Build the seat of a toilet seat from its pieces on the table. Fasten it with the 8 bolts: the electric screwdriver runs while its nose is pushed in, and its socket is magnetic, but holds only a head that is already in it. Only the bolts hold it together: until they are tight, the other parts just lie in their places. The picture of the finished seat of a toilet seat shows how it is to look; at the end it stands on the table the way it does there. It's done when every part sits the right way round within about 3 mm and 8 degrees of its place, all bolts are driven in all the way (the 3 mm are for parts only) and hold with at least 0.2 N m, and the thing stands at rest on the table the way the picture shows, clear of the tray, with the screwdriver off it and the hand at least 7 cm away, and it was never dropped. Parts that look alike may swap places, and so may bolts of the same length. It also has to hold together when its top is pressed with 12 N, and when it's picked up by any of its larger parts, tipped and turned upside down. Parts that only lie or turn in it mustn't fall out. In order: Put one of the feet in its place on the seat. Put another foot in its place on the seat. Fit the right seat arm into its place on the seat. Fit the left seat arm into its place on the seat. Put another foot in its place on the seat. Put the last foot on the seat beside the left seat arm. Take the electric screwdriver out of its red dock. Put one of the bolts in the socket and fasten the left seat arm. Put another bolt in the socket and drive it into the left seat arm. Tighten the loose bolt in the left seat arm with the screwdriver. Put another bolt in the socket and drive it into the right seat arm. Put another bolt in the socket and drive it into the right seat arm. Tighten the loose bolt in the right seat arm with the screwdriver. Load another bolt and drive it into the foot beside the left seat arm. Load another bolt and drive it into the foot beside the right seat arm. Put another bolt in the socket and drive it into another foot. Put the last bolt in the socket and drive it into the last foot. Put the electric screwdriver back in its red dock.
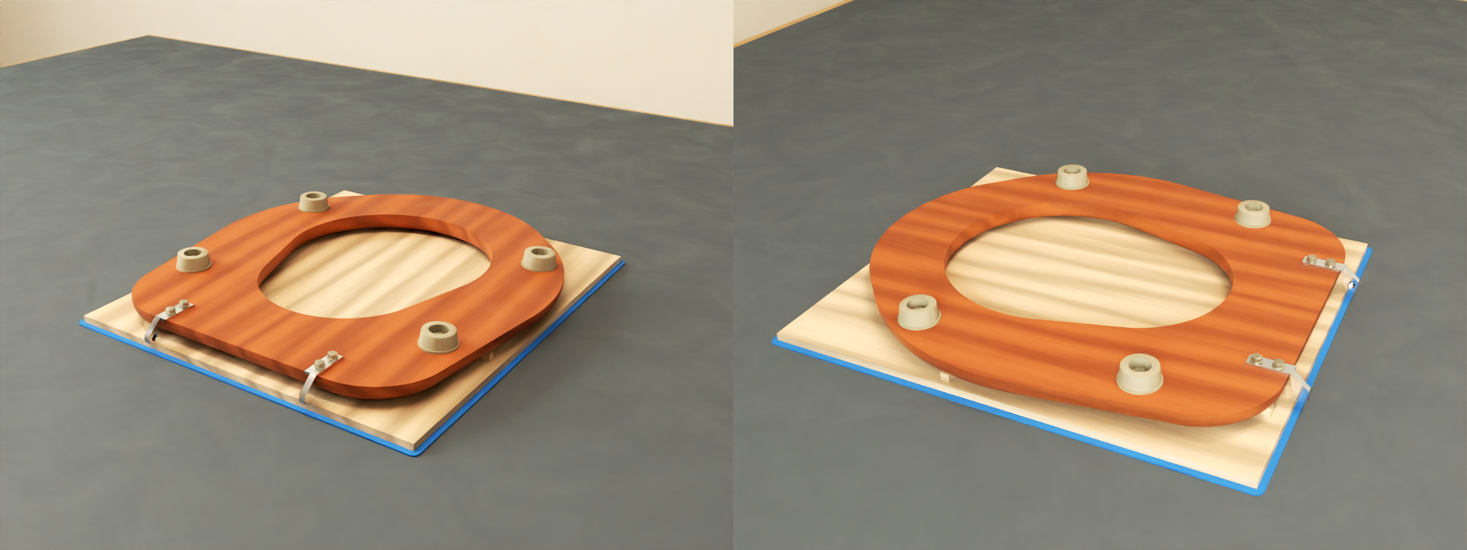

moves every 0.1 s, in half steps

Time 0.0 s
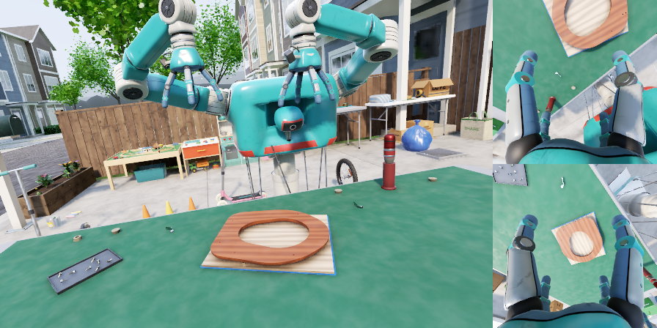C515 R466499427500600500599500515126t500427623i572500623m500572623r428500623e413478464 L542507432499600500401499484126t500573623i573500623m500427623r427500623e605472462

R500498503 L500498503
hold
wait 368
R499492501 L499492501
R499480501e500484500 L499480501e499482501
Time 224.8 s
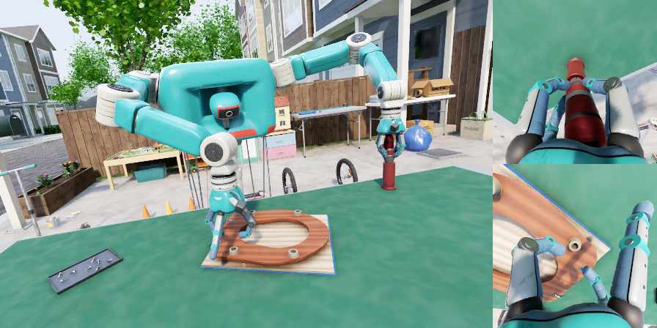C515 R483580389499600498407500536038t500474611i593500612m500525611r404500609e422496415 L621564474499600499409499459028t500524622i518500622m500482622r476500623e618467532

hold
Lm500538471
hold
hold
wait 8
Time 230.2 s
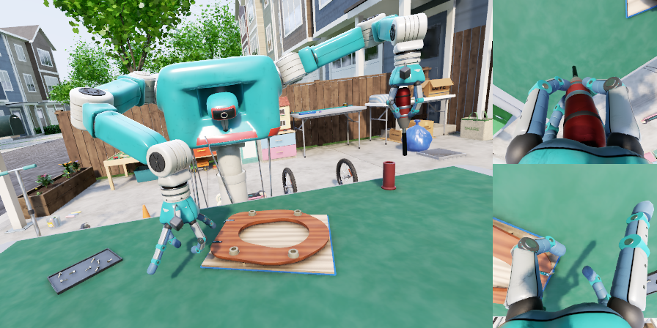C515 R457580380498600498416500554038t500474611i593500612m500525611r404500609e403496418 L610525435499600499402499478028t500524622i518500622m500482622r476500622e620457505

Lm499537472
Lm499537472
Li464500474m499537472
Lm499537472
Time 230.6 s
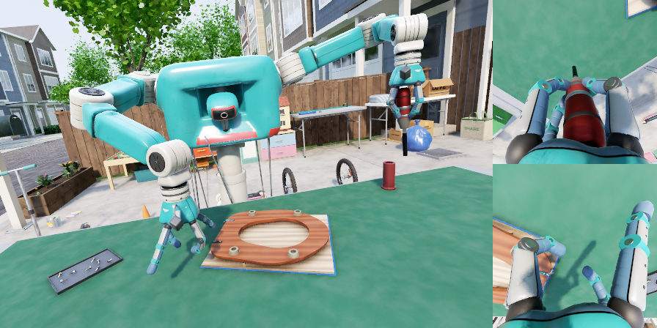C515 R457580380498600498416500554038t500474611i593500612m500525611r404500609e403496418 L610525435499600499402499478028t500524622i518500622m500482622r476500622e620457505

Lr542500465
Li464500473m499537472
Lm499537472
Lm499537472
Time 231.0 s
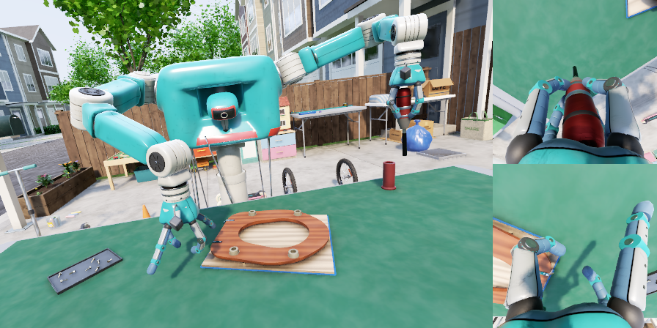C515 R457580380498600498416500554038t500474611i593500612m500525611r404500609e403496418 L610525435499600499402499478028t500524622i518500622m500482622r476500622e620457505

Lm499537472
Lm499537472
Lm499537472
Lm499537472
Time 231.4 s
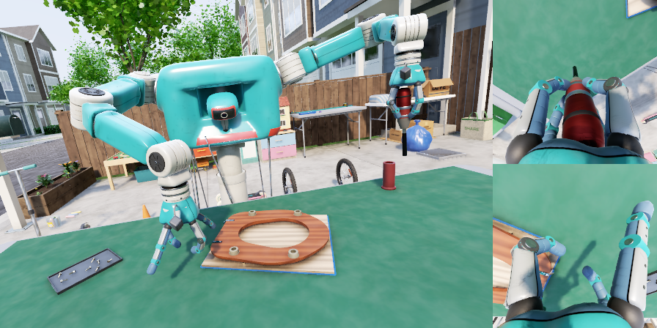C515 R457580380498600498416500554038t500474611i593500612m500525611r404500609e403496418 L610525435499600499402499478028t500524622i518500622m500482622r476500622e620457505

R499496501m500499500 Lm499537472
R487494505t500501500 Lm499537472
R472492507500502500500t500503500m500498500 Lm499537472
R451488509t500503499i503500497m500495498r501500501 Lt500470480m499537472
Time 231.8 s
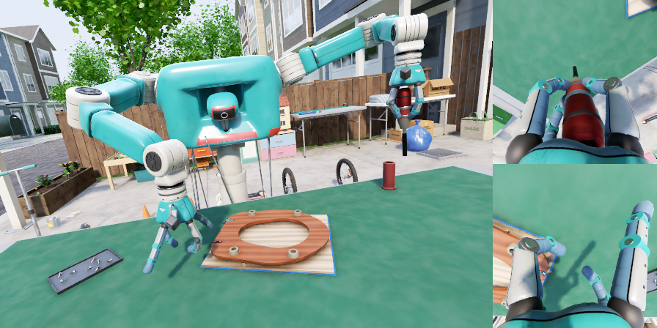C515 R455580381498600498416499555036t500475611i593500612m500524611r404500609e400495418 L610525435499600499402499478028t500524622i518500622m500482622r476500622e620457505

R433484513500504500500t500507496i501500499m500489494r503500503 Lm499537472
R414484518501506499500t500512493i499500501m500481488r505500504 Lm499537472
R402486520501506499500t500513492i496500503m500481487r505500504 Lm499537472
R397488522500504500500t500513493i496500503m500483489r505500504 Lt500470481m499537472
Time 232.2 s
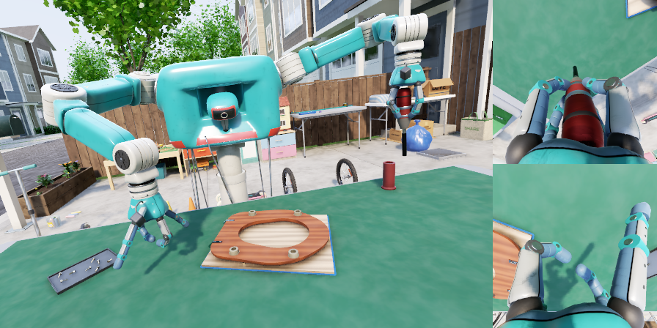C515 R437577384499600499418500558008t500487605i591500614m500508602r408500612e383491421 L610525435499600499402499478028t500524622i518500622m500482623r476500622e620457505

R396490523500504500500t500509497i494500504m500489496r505500504 Lm499537472
R397492524501506499500t500507500i494500504m500493501r506500504
R399494523501506499500t500505500i494500504m500495502r506500504
R402500523500504500500t500507498i495500503m500494499r506500504
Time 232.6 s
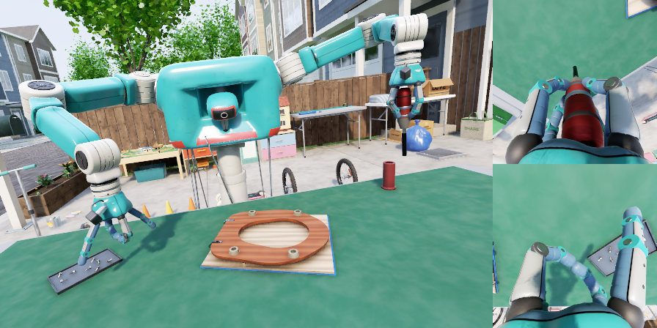C515 R414576389500600499421500561000t500492606i584500618m500502603r414500617e365487430 L610525435499600499402499478028t500524622i518500622m500482623r476500622e620457505

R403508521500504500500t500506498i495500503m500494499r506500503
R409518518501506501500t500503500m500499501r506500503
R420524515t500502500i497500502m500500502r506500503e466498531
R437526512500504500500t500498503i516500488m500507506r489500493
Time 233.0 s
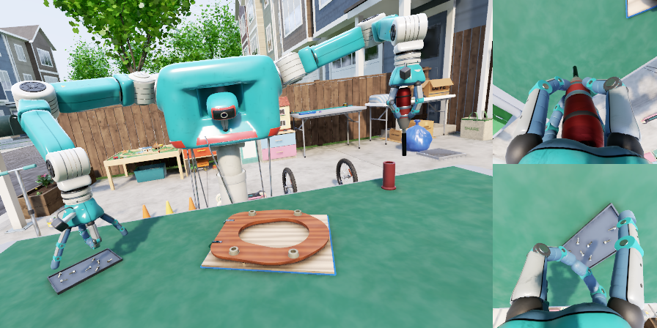C515 R394580393499600499423500563000t500492609i580500621m500503606r421500620e354486438 L610525435499600499402499478028t500524622i518500622m500482623r476500622e620457505

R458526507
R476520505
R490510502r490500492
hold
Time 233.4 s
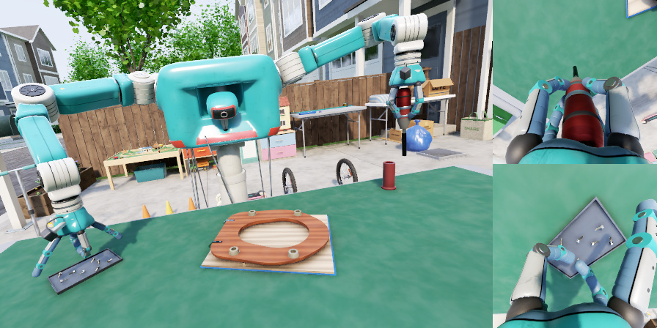C515 R388585394499600499423500564005t500491611i595500609m500509611r409500613e352488440 L610525435499600499402499478028t500524622i518500622m500482623r476500622e620457505

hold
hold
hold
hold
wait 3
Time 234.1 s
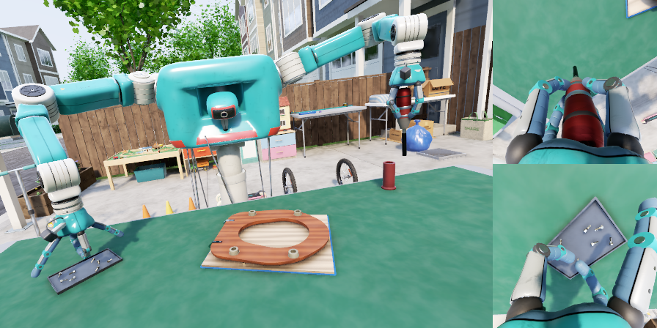C515 R388585394499600499423500564005t500491611i596500608m500509611r404500608e353488440 L610525435499600499402499478028t500524622i518500622m500482623r476500622e620457505

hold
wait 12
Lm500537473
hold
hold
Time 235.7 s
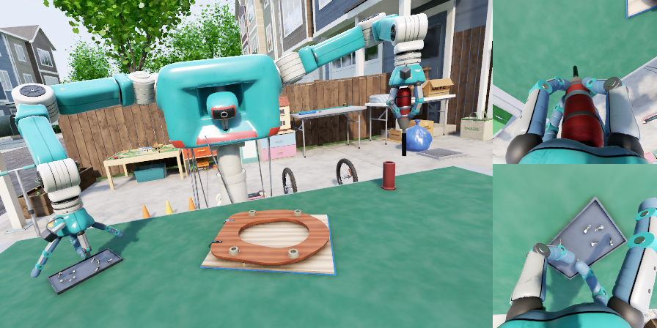C515 R388585394499600499423500564005t500491611i596500608m500509611r404500608e353488440 L610525435499600499402499478028t500524622i518500622m500482623r476500622e620457505

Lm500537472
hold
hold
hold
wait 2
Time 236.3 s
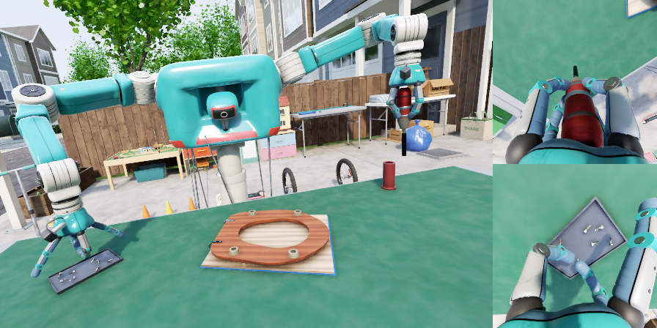C515 R388585394499600499423500564005t500491611i596500608m500509611r404500608e353488440 L610525435499600499402499478028t500524622i518500622m500482623r476500622e620457505

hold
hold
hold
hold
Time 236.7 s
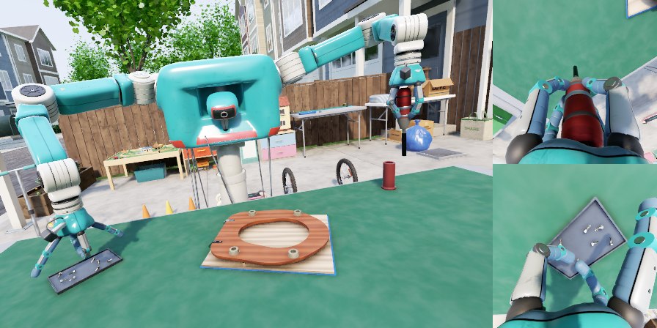C515 R388585394499600499423500564005t500491611i596500608m500509611r404500608e353488440 L610525435499600499402499478028t500524622i518500622m500482623r476500622e620457505

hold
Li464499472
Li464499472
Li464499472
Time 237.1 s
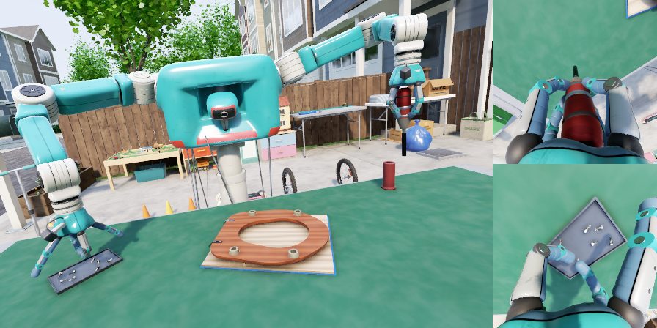C515 R388585394499600499423500564005t500491611i596500608m500509611r404500608e353488440 L610525435499600499402499478028t500524622i518500622m500482623r476500622e620457505

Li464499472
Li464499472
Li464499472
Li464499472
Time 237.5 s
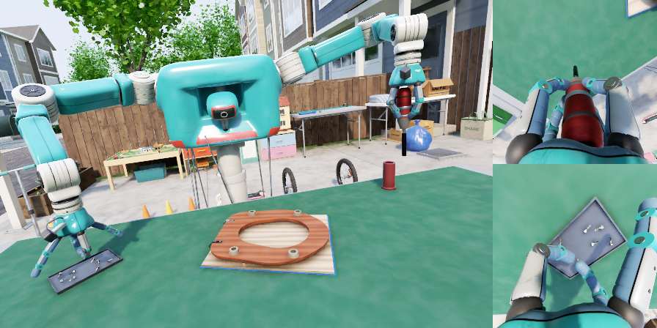C515 R388585394499600499423500564005t500491611i596500608m500509611r404500608e353488440 L610525435499600499402499478028t500524622i518500622m500482623r476500622e620457505

R500496503500492500500 Li464499472
R500496503500482500500 Li464499472
R502494507500466500500 Li464499472
R505492510501448499500 Li464499472
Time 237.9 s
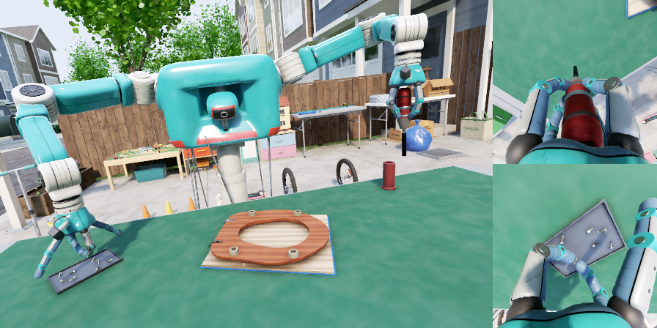C515 R389585395499600499412500548005t500491611i596500608m500509611r404500608e352488440 L610525435499600499402499478028t500524622i518500622m500482623r476500622e620457505

R506492511501432499500 Li464499472
R509492514500420500500 Li464499472
R509494517500414500500e499490499 Li464499472
R509496520500412500500 Li464499472e500504500
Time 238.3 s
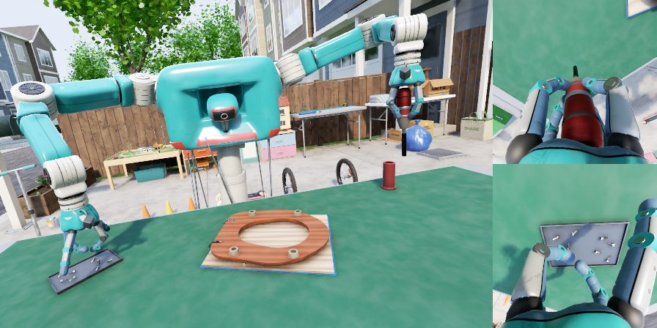C515 R390584397500600500400500497005t500491611i596500608m500509611r404500608e352487440 L610525434499600499402499479028t500524622i518500622m500482623r476500622e620458505

R508496515500420500500 Li464499472
R505498510500432500500 Li464499472r542499464
R503506511501448499500 Li464499472
R503502506500464500500 Li464499472
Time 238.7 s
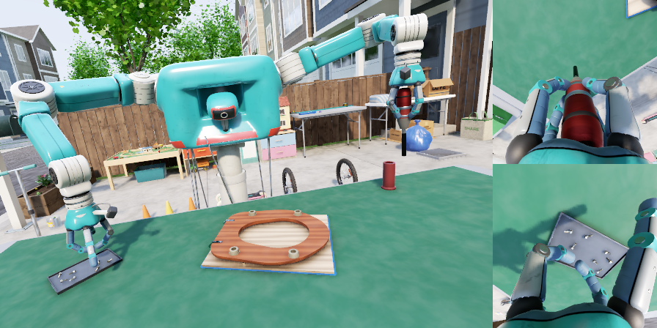C515 R391585400500600500415500448005t500491611i596500608m500509611r404500608e352486440 L610525435499600499402499478028t500524622i518500622m500482623r476500622e620457505

R502500504500480500500 Li464499472
Li464499472
Li464499472
Li464499472
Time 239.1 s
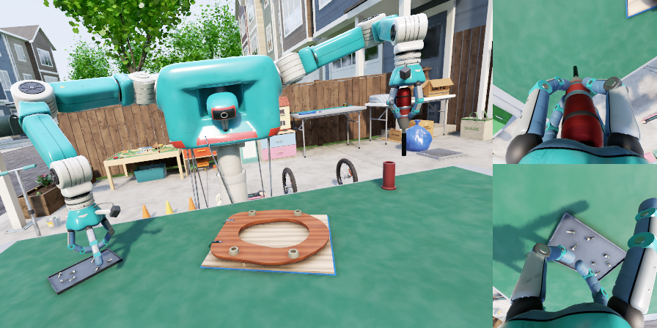C515 R392586400500600500420500440005t500491611i596500608m500509611r404500608e352486440 L610525435499600499402499478028t500524622i518500622m500482623r476500622e620457505

Li464499472
Li464499472
Li464499472
Li464499472
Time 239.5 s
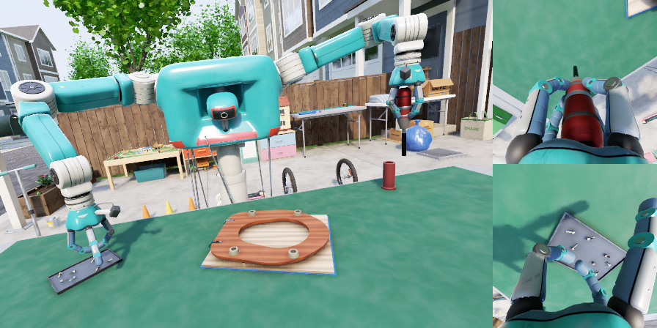C515 R392586400500600500420500441005t500491611i596500608m500509611r404500608e352486440 L610525435499600499402499478028t500524622i518500622m500482623r476500622e620457505

Li464499472
Li464499472
Li464499472
Li464499472
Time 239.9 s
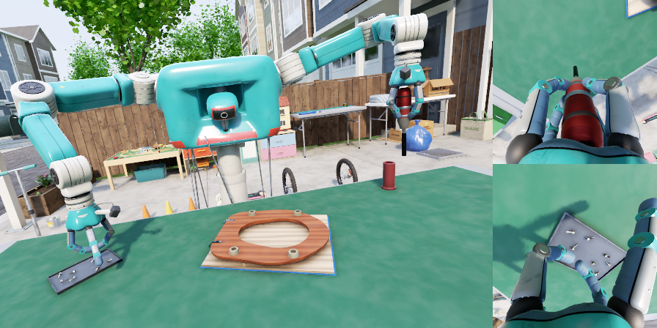C515 R392586400500600500420500441005t500491611i596500608m500509611r404500608e352486440 L610525435499600499402499478028t500524622i518500622m500482623r476500622e620457505

R500500500 Li464499472r542499464
R499508501 Li464499472r542499464
R499518501 Li464499472r542499464
R497526500 Li464499472r542499464
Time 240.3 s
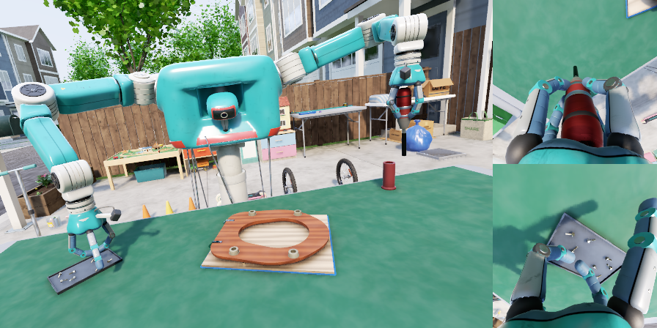C515 R392588400500600500420500440005t500491611i596500608m500509611r404500608e353487440 L610525435499600499402499478028t500524622i518500622m500482623r476500622e620457505

R494528500 Li464499472r542499464
R496528502497498500500 Li464499472r542499464
R499524501 Li464499472r542499464
R499518501500500500500 Li464499472r542499464
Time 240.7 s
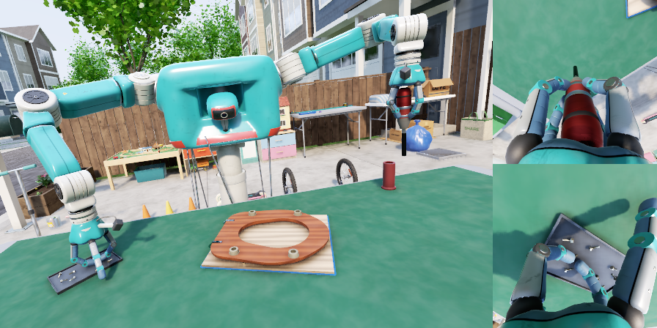C515 R391595400500600499420499440005t500491611i596500608m500509611r404500608e354492439 L610525435499600499402499478028t500524622i518500622m500482623r476500622e620457505

R500510500 Li464499472r542499464
R500504500 Li464499472r542499464
R499504501 Li464499472r542499464
Rm500501501 Li464499472r542499464
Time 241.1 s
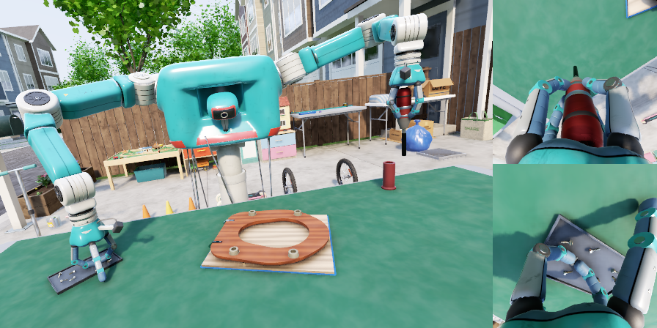C515 R391596399500600499420499440004t500491610i596500608m500509610r404500608e355493439 L610525435499600499402499478028t500524622i518500622m500482623r476500622e620457505

Rt500503501m500497501 Li464499472r542499464
Li464499472r542499464
Rt500503501m500497501 Li464499472r542499464
Rt500499501m500501501 Li464499472r542499464
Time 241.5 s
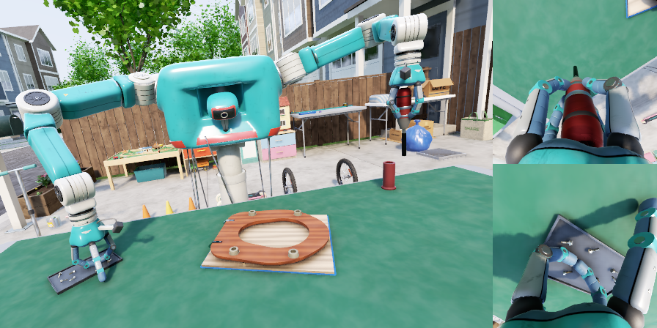C515 R391596399500600499420499440000t500494610i596500608m500506610r404500608e355493439 L610525435499600499402499478028t500524622i518500622m500482623r476500622e620457505

Rt500500499i499500501m500498499r501500501 Li464499472r542499464
Rt500501498i497500503m500496497r503500503 Li464499472r542499464
Rt500502499i496500504r505500504 Li464499472r542499464
Ri495500504m500497499r505500504 Li464499472r542499464
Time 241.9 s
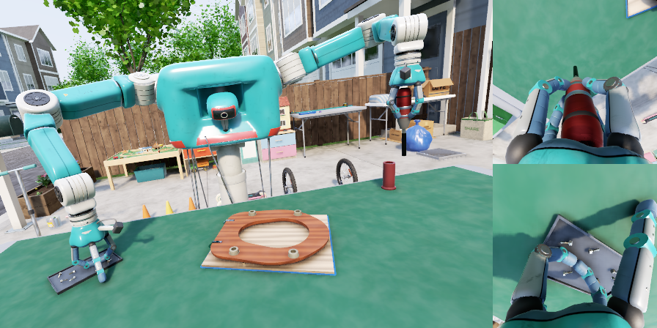C515 R391596399500600499420499440000t500494609i594500611m500506609r407500611e355493438 L610525435499600499402499478028t500524622i518500622m500482623r476500622e620457505

Ri495500504r505500504 Li464499472r542499464
Rt500503499i496500503m500496498r505500504 Li464499472r542499464
Ri495500504m500495497r505500504 Li464499472r542499464
R499498504i495500504m500494496r505500504 Li464499472r542499464
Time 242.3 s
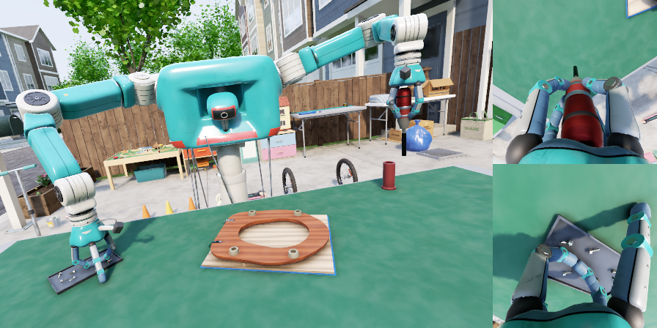C515 R391596399500600499420499440000t500494609i591500613m500506609r409500613e355493438 L610525435499600499402499478028t500524622i518500622m500482623r476500622e620457505

R499494504t500504498i494500504r505500504 Li464499472r542499464
R499490501i495500503r506500504 Li464499472r542499464
R499482501r504500503 Li464499472r542499464
R500470503i495500503m500493495r503500502 Li464499472r542499464
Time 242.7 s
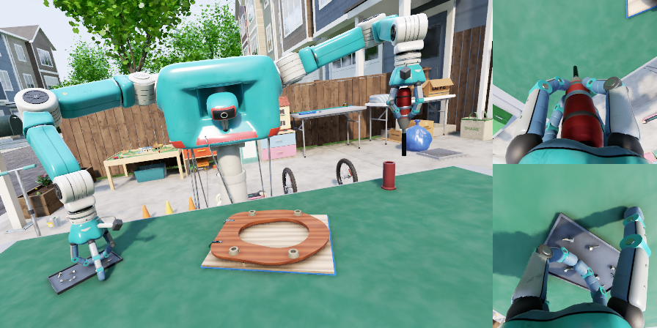C515 R391594400500600499420500440000t500495610i585500617m500506610r414500617e354492439 L610525435499600499402499478028t500524622i518500622m500482623r476500622e620457505

R501460501i494500503r503500502 Li464499472r542499464
R500458500i494500503r502500501 Li464499472r542499464
R499462501i495500503 Li464499472r542499464
R500470500i495500502r501500501 Li464499472r542499464
